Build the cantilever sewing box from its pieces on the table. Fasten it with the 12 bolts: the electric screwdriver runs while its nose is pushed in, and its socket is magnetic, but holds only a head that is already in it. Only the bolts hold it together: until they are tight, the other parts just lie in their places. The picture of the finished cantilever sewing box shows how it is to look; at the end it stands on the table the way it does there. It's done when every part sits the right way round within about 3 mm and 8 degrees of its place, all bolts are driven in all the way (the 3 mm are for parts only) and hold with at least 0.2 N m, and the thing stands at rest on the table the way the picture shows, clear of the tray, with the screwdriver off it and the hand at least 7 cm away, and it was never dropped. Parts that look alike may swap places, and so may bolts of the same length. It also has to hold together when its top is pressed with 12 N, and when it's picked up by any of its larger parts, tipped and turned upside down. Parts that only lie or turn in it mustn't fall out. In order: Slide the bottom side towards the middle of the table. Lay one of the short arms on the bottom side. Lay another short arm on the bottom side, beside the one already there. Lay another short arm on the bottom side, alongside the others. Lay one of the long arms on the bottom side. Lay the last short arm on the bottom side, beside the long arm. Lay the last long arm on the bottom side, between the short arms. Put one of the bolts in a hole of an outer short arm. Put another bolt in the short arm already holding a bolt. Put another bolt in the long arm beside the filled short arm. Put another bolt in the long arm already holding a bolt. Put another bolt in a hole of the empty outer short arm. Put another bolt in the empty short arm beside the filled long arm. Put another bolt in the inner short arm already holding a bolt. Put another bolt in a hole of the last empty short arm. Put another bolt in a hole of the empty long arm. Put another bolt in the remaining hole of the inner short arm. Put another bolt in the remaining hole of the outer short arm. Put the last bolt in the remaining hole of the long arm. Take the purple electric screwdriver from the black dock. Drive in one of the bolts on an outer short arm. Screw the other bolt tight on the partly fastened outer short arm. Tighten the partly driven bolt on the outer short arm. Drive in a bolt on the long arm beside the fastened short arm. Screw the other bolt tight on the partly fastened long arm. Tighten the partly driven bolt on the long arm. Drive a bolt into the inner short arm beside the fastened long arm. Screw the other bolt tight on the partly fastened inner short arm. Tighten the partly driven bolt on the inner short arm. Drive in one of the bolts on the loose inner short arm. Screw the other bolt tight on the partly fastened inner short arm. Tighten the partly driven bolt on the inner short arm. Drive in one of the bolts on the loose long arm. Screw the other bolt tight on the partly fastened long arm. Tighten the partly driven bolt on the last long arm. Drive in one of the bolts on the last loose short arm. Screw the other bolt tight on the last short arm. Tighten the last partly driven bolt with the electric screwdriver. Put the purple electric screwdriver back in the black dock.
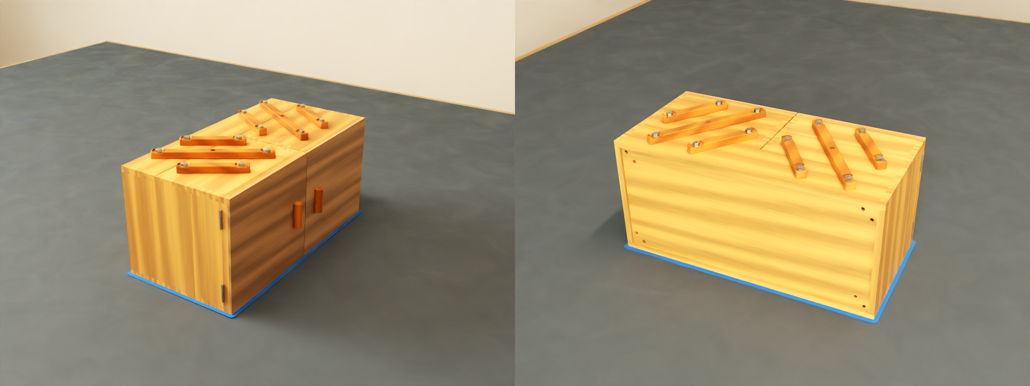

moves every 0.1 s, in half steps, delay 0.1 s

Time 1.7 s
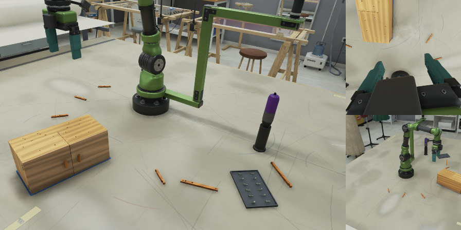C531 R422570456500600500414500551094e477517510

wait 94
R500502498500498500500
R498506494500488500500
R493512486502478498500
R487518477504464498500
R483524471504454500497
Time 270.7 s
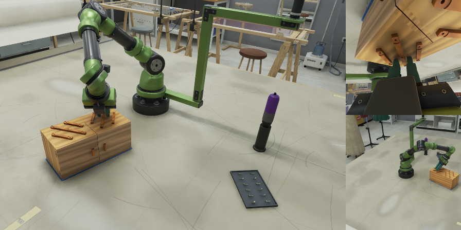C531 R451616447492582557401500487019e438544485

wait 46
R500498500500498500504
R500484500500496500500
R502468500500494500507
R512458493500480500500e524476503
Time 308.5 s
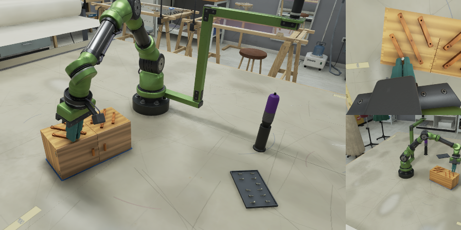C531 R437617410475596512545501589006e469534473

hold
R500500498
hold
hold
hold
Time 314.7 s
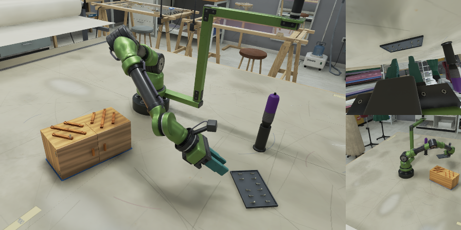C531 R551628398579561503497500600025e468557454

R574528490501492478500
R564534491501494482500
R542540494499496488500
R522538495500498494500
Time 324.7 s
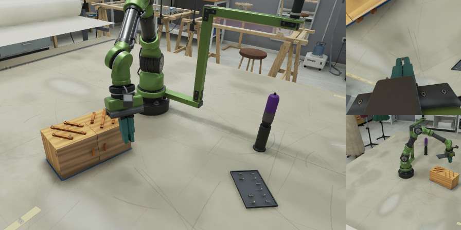C531 R476613406510598481588500547006e479524486

R420480510520530509500
R420480508520530507500
R420482506520530505500
R418484504522528505500
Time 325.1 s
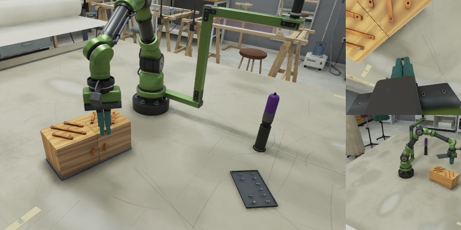C531 R460609408502600495597499526006e476526482

R418486504522528505500
R416486504522530503500
R414484508522530501500
R414486510520530499500
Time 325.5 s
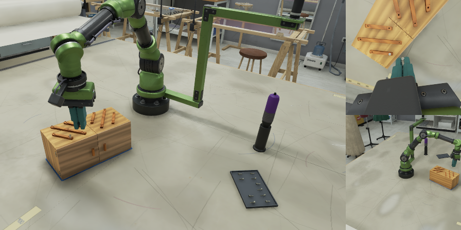C531 R442605409500599511600500504006e471533473

R418494510520528499500
R430506508518524499500
R454522504512516497500
R476526501506508498500
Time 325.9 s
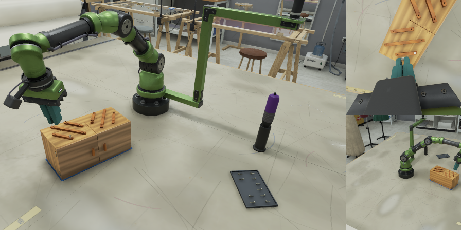C531 R425604411504597525599500484006e461546463

R490516501502504500500
hold
R502500500
hold
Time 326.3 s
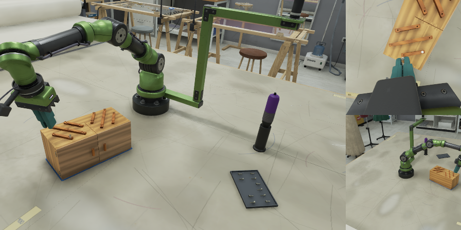C531 R421607411506596527598500479006e459550461

hold
hold
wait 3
R500504500
R498508498
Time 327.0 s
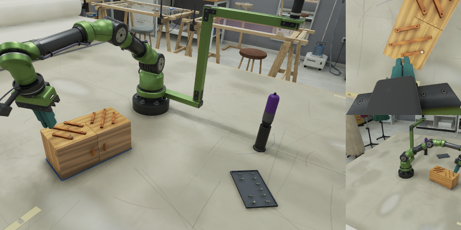C531 R422607411506596527598500480006e459550461

R500512498
R500512500
R502512500
R502512500
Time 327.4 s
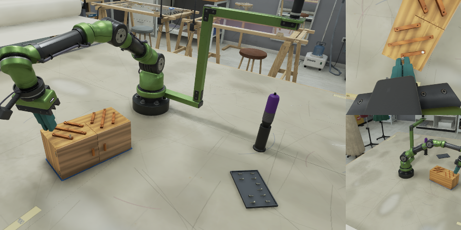C531 R422610411506596527598500480006e459551461

R502512500
R500510500
R500510500
R500510500
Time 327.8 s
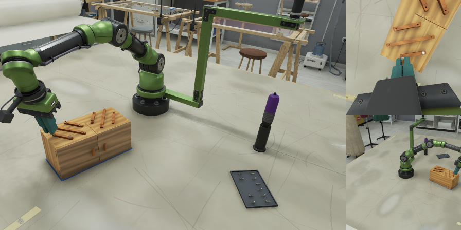C531 R422612411506596527598500480006e459551461

R500510500
R500508498
R500506498
R498504500
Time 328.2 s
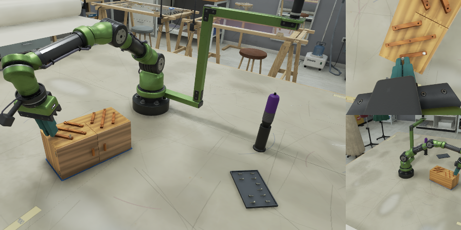C531 R422614411506596527598500479006e459551461

R498504500
R498504500
hold
R500502502
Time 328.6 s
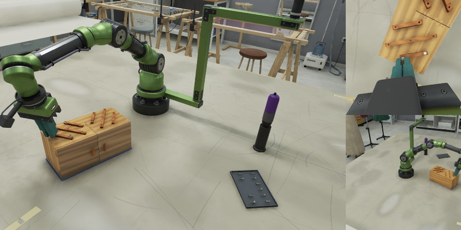C531 R422615411506596527598499480006e459551461

hold
R500502500
hold
R500502502
hold
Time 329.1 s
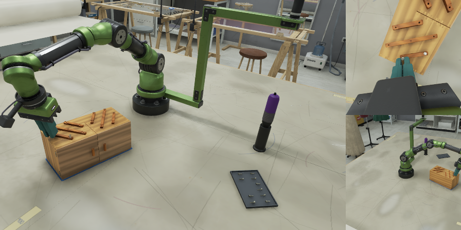C531 R422615411506596527598500479006e459551461

R500504502
R502504502
hold
R504500500
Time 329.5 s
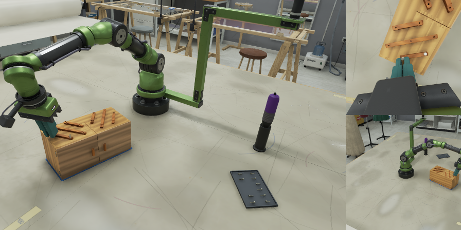C531 R422616411506596527598500479006e459551461

hold
R500500498
R498500496
R498500498
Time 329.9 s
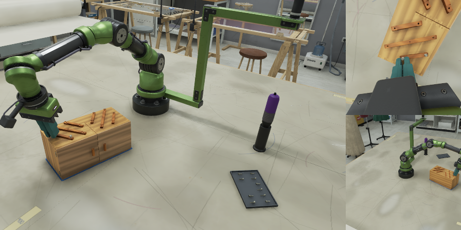C531 R422616411506596527598500480006e459551461

R498502502
R498502502
hold
R500500498
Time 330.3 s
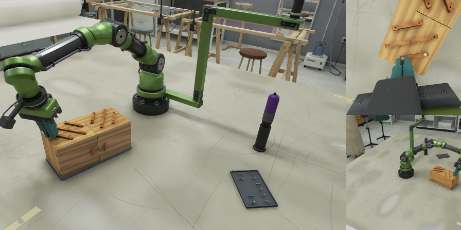C531 R422616411506596527598500479006e459551461

hold
R500502498
R500504500
hold
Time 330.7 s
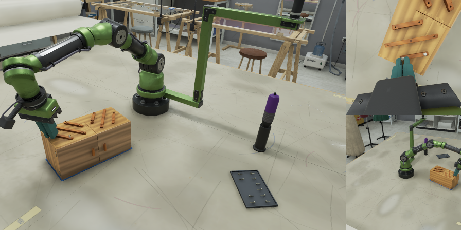C531 R422616411506596527598500480006e459551460

R502502500
R502502500
hold
R500502500
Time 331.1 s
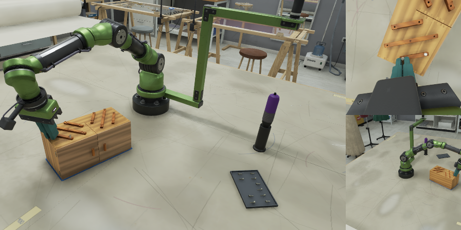C531 R422617411506596527598500479006e459551460

hold
hold
hold
hold
